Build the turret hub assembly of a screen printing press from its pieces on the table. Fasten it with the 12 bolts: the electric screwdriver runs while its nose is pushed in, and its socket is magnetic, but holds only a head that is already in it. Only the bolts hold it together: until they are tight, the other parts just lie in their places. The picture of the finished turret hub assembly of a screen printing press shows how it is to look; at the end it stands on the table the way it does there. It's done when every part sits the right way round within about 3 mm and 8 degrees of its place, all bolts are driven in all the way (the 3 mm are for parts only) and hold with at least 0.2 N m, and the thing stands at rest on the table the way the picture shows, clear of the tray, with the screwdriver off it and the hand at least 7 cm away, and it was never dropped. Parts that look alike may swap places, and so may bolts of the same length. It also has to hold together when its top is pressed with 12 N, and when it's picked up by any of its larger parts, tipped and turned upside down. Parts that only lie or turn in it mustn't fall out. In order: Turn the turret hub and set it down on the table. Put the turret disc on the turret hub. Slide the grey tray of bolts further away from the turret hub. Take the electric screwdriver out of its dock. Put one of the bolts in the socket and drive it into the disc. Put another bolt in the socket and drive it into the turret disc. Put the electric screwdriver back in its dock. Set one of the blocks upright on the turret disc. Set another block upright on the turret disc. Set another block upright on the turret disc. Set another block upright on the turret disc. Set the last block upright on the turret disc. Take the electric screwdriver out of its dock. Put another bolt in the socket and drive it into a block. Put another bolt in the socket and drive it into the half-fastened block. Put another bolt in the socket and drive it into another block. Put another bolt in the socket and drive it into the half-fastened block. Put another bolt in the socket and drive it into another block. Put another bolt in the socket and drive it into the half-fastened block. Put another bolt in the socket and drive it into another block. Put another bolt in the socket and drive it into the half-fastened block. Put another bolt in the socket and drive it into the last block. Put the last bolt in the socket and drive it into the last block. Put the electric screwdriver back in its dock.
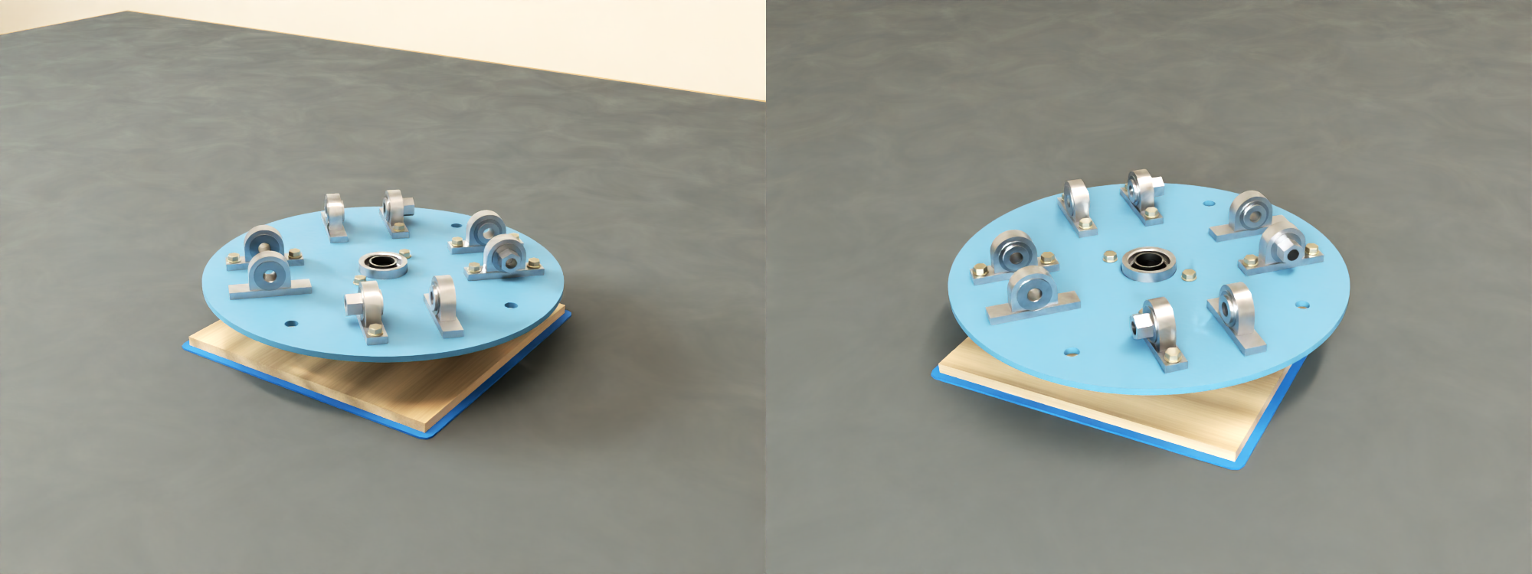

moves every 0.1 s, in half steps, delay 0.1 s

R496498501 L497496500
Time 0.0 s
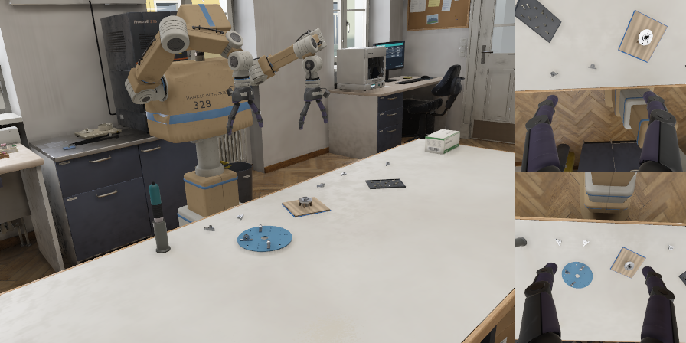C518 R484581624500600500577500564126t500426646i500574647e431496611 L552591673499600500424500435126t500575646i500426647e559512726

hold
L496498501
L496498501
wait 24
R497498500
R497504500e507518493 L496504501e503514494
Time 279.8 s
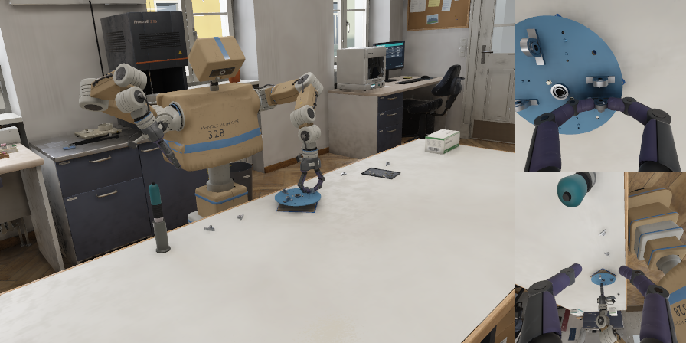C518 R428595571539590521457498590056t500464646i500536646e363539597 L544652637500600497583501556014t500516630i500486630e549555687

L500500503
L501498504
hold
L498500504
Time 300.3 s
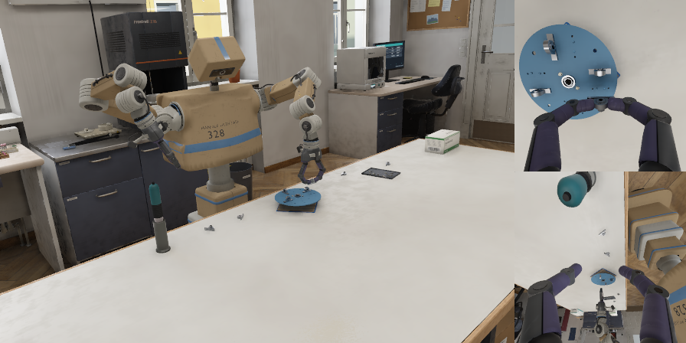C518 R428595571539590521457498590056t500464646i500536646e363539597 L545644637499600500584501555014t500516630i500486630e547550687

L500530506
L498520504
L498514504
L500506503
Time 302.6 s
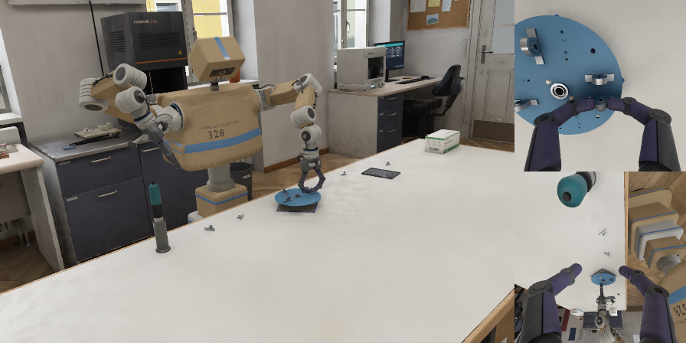C518 R428595571539590521457498590056t500464646i500536646e363539597 L544652637500600499584500554014t500516630i500486630e548556686

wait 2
L500498503
L500498503503500500500
hold
L501500501500500500500i500516489
hold
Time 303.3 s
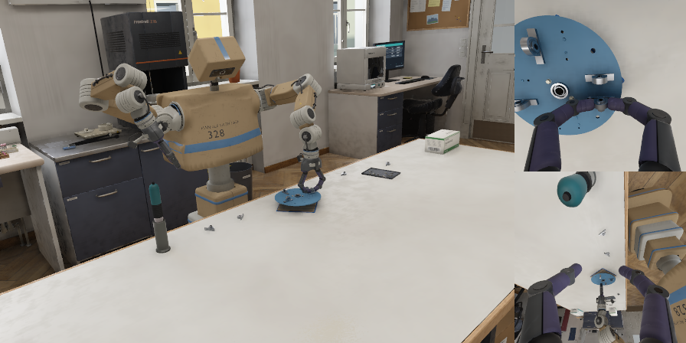C518 R428595571539590521457498590056t500464646i500536646e363539597 L544652637500600501584500554014t500516630i500486630e547556685

L503500503
L501498504
L500498506
L497498506
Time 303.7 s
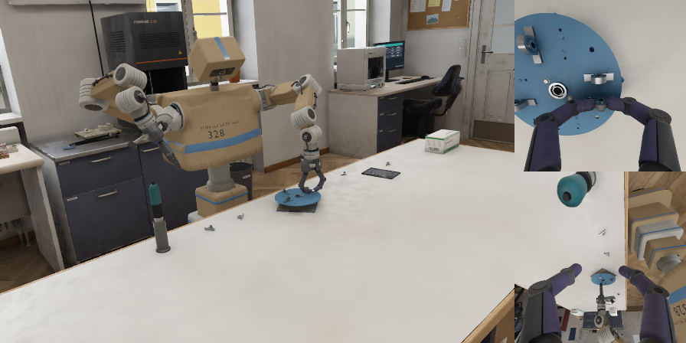C518 R428595571539590521457498590056t500464646i500536646e363539597 L545653637500600500584500554014t500517630i500486630e547557685

L497498503
L499498501
L501498501
L501500501
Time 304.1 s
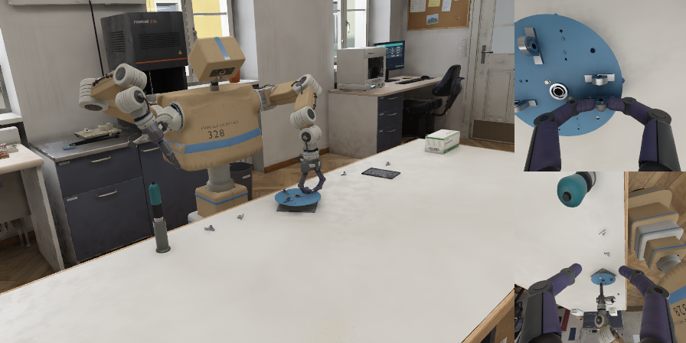C518 R428595571539590521457498590056t500464646i500536646e363539597 L544653637500600500584500554014t500517630i500486630e547557685

hold
L501498504
hold
hold
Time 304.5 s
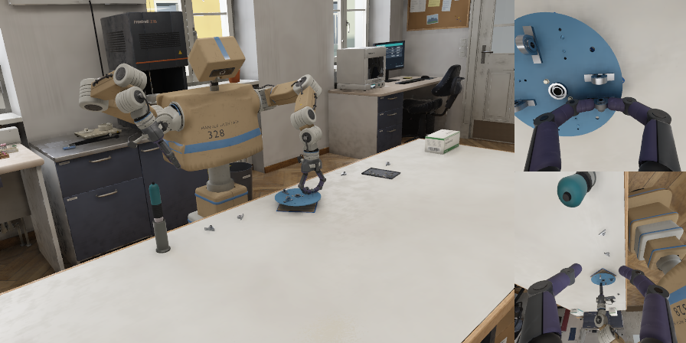C518 R428595571539590521457498590056t500464646i500536646e363539597 L545653637500600500584500554014t500516630i500486630e547557685

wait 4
Li500515490
Lt500496499i500508496
L500496503t500501500i500501500
Lt500503500i500498500
Lt500504500i500496500
Lt500505500i500494500
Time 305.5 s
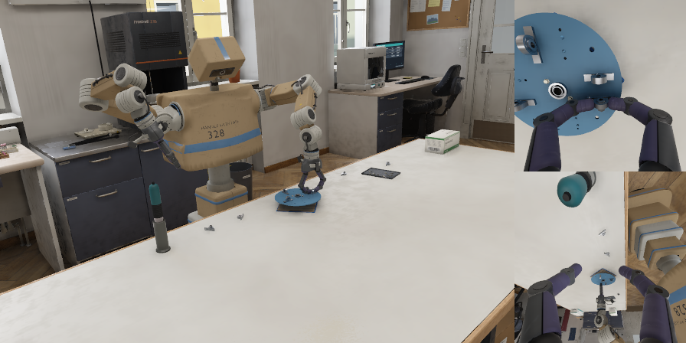C518 R428595571539590521457498590056t500464646i500536646e363539597 L545653637500600500584500554017t500518630i500485630e547557685

Lt500503500i500494501
Lt500501500i500496501
hold
hold
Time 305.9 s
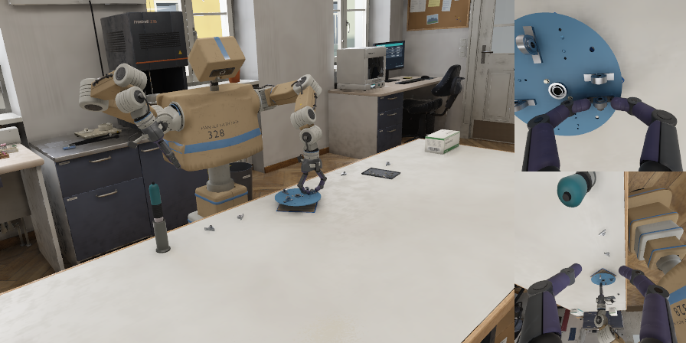C518 R428595571539590521457498590056t500464646i500536646e363539597 L545653637500600500584500554027t500522630i500479631e547557685

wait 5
L500494503
L500482503
L500466503
L500454503
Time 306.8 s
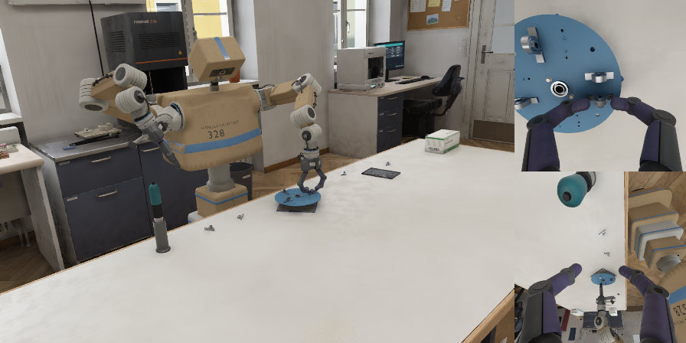C518 R428595571539590521457498590056t500464646i500536646e363539597 L545651637500600500584500554027t500522630i500478631e547556685

L498448504
L500450506
L501458504
L500470503
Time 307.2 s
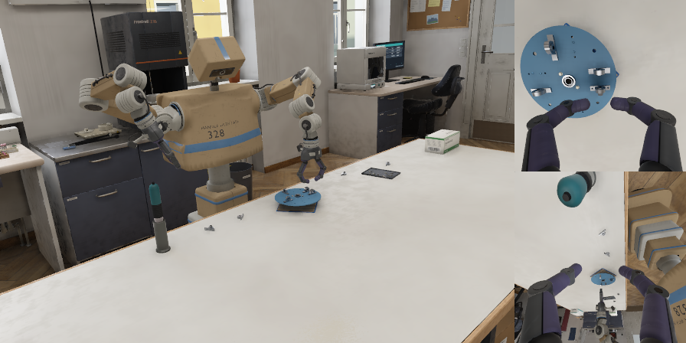C518 R428595571539590521457498590056t500464646i500536646e363539597 L545640637500600500584500554027t500522630i500478631e547550687

L500480503
hold
hold
hold
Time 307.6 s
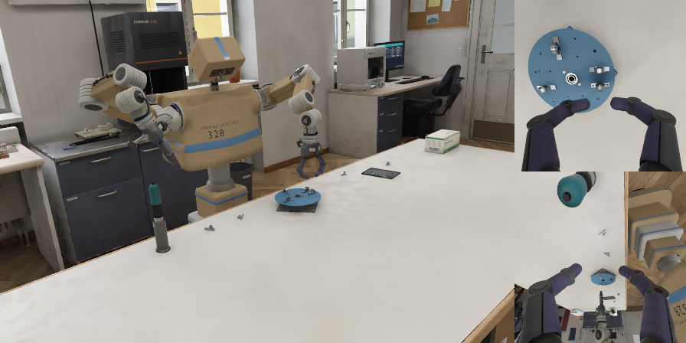C518 R428595571539590521457498590056t500464646i500536646e363539597 L545637637500600500584500554027t500522630i500478631e546547688

hold
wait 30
B500496500
B500488500
B500480501
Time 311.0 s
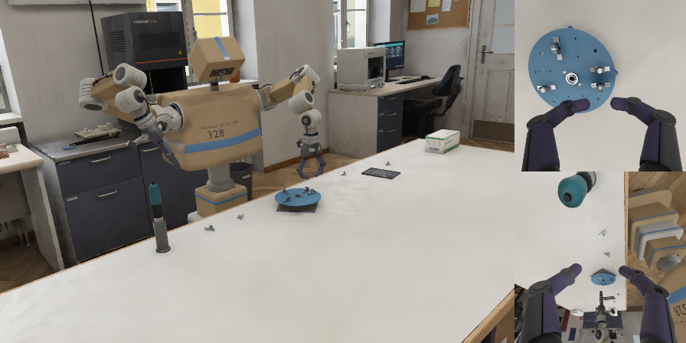C518 R427594571539590521457498590056t500464646i500536646e362539597 L544637636500600500584500554027t500522630i500478631e546547688

B500472501
B500464501
B500457501
B500450501
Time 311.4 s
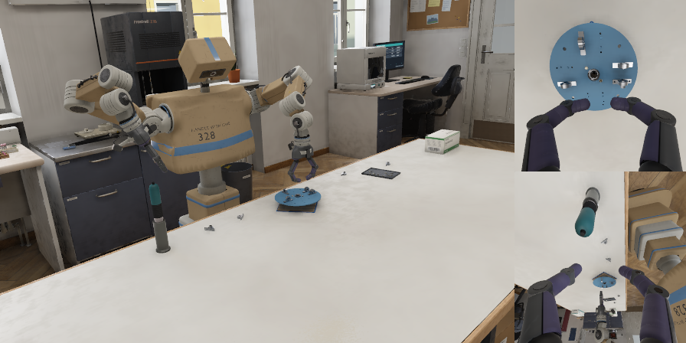C518 R417594562539590521456498590056t500464646i500536646e354539589 L534637628500600500584500554027t500522630i500478631e537547680

B500446501
B500440501
B500435501
B500433501
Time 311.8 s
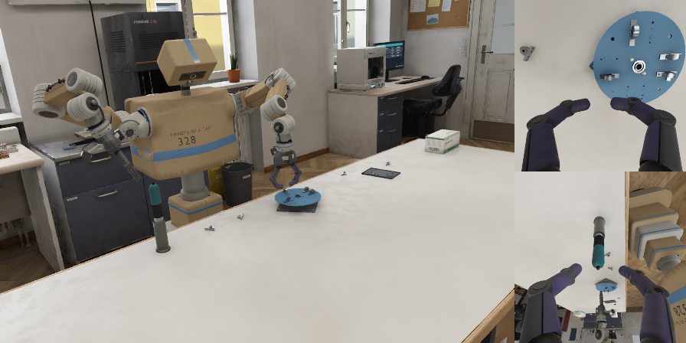C518 R399594546539590521456498590056t500464646i500536646e336539573 L516637612500600500584500554027t500522630i500478631e519547665

B500432501
B500430501
B500431501
B500433501
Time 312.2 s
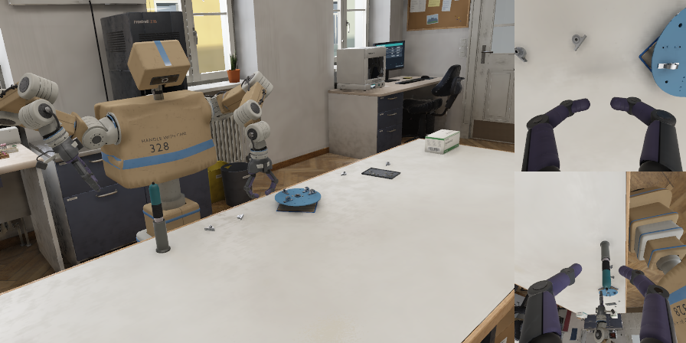C518 R377595526539590521456498590056t500464646i500536646e314539554 L493637593500600500584500555027t500522630i500478631e497547646

B500434502
B500437502
B500443501
B500447501
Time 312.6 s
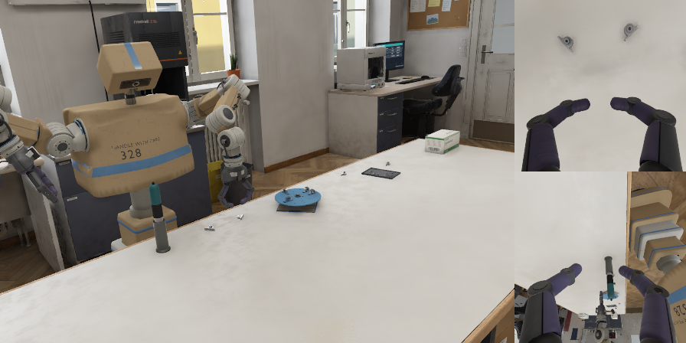C518 R356595508539590521455498589056t500464646i500536646e294539535 L472637575500600500583500555027t500522630i500478631e476547628

B500455501
B500461501
B500467500
B500475500
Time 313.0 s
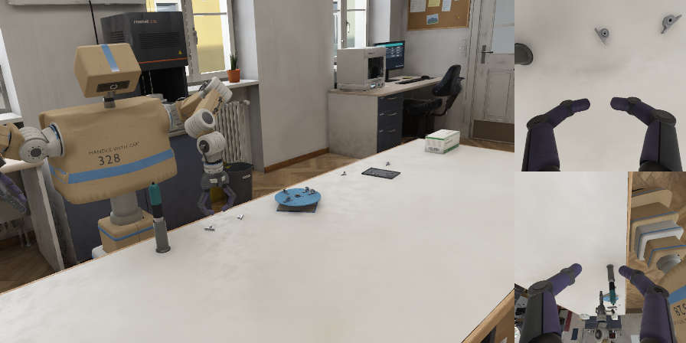C518 R343594496539590521455498589056t500464646i500536646e279539521 L459637563500600500583500555027t500522630i500478631e461547616

B500484500
hold
hold
hold
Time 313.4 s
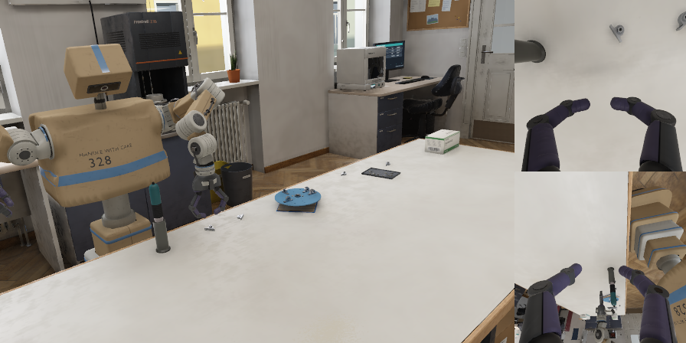C518 R338595492539590521455498589056t500464646i500536646e273539516 L454637559500600500583500555027t500522630i500478631e455547611

hold
hold
hold
hold
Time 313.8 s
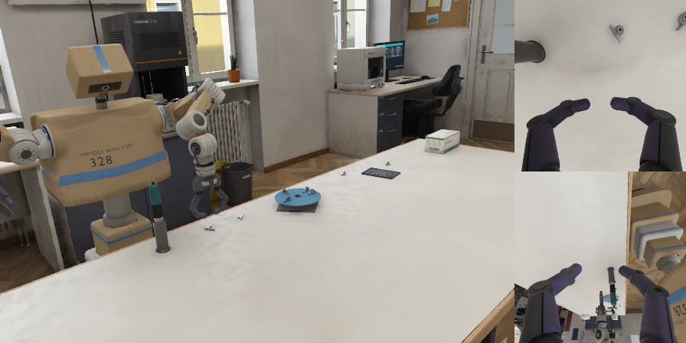C518 R338595492539590521455498589056t500464646i500536646e273539516 L454637559500600500583500555027t500522630i500478631e455547610

hold
hold
hold
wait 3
L500498506499502501500
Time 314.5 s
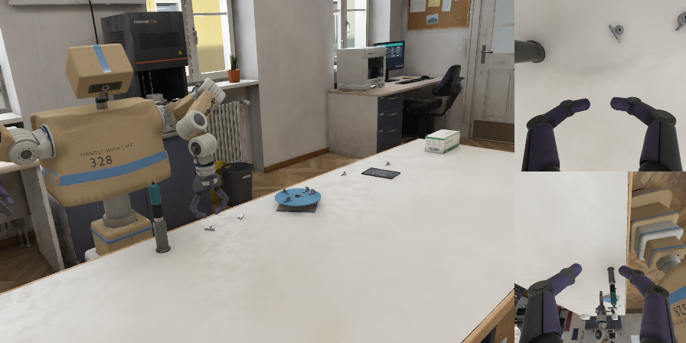C518 R338595492539590521455498589056t500464646i500536646e273539516 L454637559500600500583500555027t500522630i500478631e455547610

L499498520490512504500
L499496537479528506500
L499496558466542507500
L496498575456552508500
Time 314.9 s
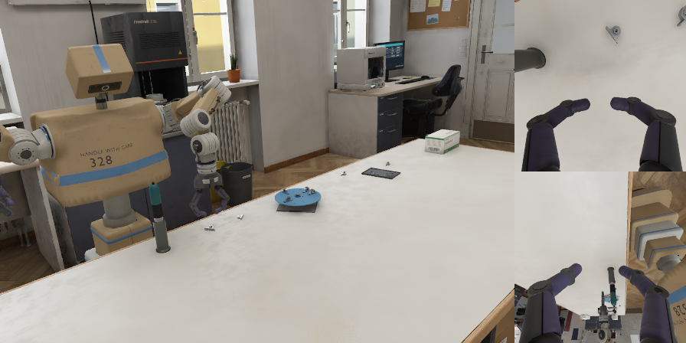C518 R338595492539590522455498589056t500464646i500536646e273539516 L454637562497600493588506547027t500522630i500478631e462546618

L491498579449558507500
L488500579445558502500
L487502580442556496500
L490504575444550492500
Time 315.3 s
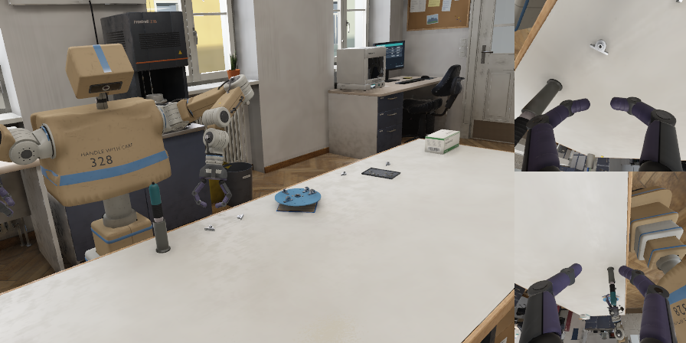C518 R338595492539590521455498589056t500464646i500536646e273539516 L452637579483588456599517497027t500522630i500478631e483554660

L492510568449544490500
L494520555458536490500e487586630
Re504498499 L499538534473522492500
L502552514e496544520
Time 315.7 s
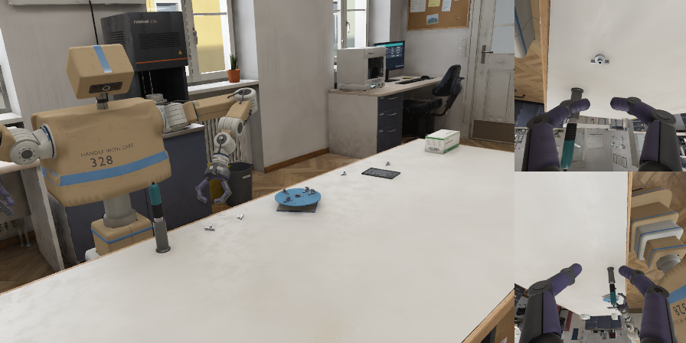C518 R338595492539590521455498589056t500464646i500536646e274540517 L450640590474573436594504467027t500522630i500478631e483568684

Re500494497 L500548503
L497546503e502528490
L499528501
L498522507
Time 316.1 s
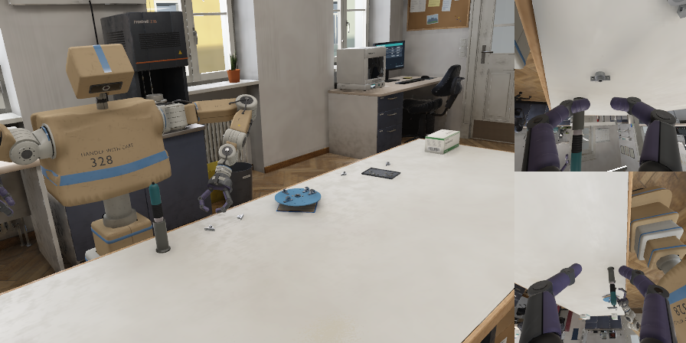C518 R339594492539590521455498589056t500464646i500536646e273538516 L451650591473570434593501463027t500522630i500478631e482574685

L500508503
hold
L499498501
hold
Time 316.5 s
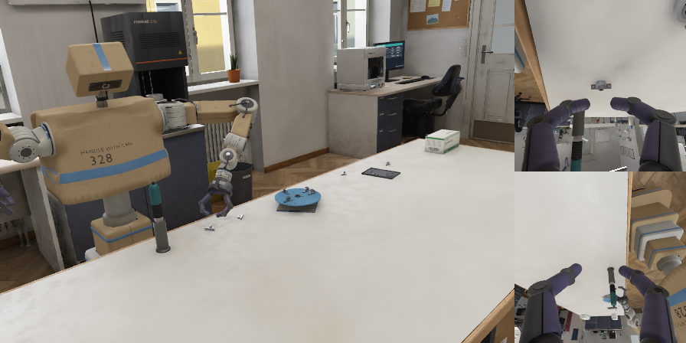C518 R339595492538590521455498589056t500464646i500536646e273539516 L451653592473570434593501463027t500522630i500478631e482576685

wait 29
L500500500
L499508496497500500500
L496518490496498501500
L496524487
L496522487497498500500
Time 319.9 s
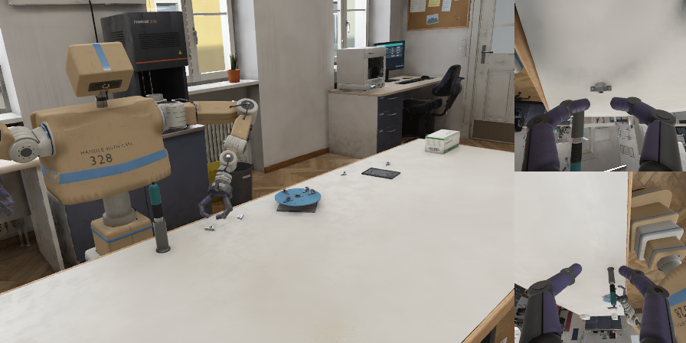C518 R338595492539590521455498589056t500464646i500536646e273539516 L450655591473569433593501464027t500522630i500478631e483578683

L495518488
L493514490499500501500
L496512490
L498510491
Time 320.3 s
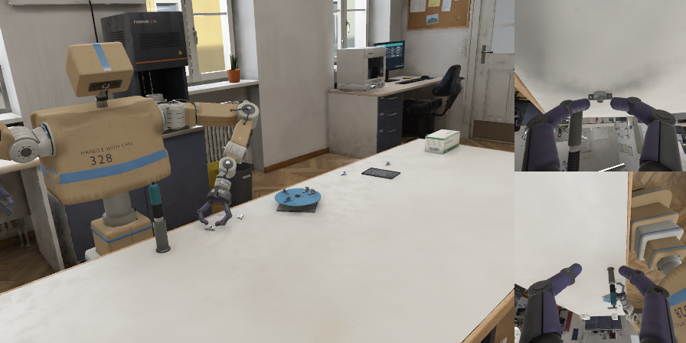C518 R338595492538590521455498589056t500464646i500536646e273539516 L449660588473568432593501464027t500522630i500478631e483581679

L497504497
hold
hold
hold
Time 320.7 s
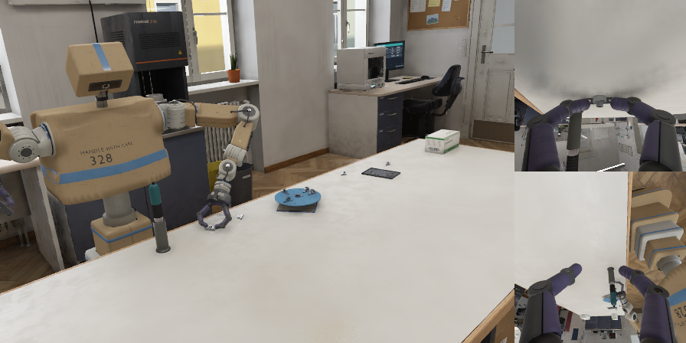C518 R338595492538590521455498589056t500464646i500536646e273539516 L449662586473568432593501464027t500522630i500478631e483582677

hold
Lt500494500i500505500
L499500501
Lt500495500i500505500
L500500503t500497500i500505500
Li500505500
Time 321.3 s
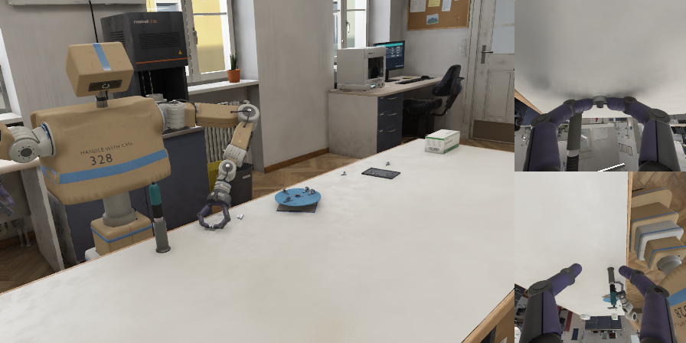C518 R338595492539590521455498589056t500464646i500536646e273539516 L449662586473568432593501464017t500517630i500483631e483582677

Lt500502499i500501499
Lt500498497i500507496
L500498500t500494496i500512493
Lt500492496i500513493
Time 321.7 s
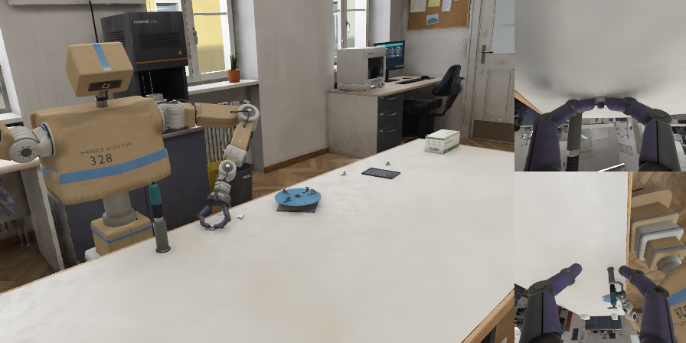C518 R338595492539590521455498589056t500464646i500536646e273539516 L449662586473568432593501464014t500516629i500486630e483582677

Lt500492496i500513493
Lt500490495i500515492
Li500516492
hold
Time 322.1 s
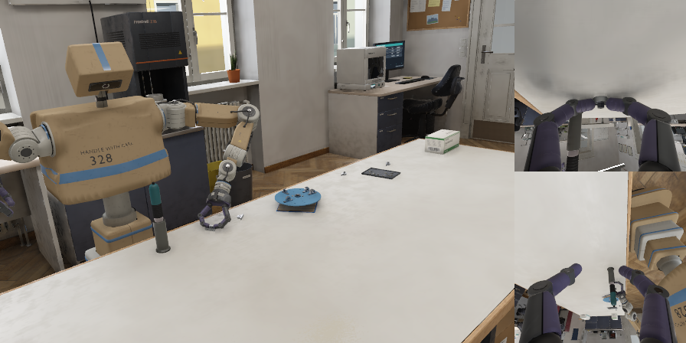C518 R338595492538590521455498589056t500464646i500536646e273539516 L449662586473568432593501464014t500516629i500485630e483582677

Li500516491
L499488501
L499466501
L500454503507492510500
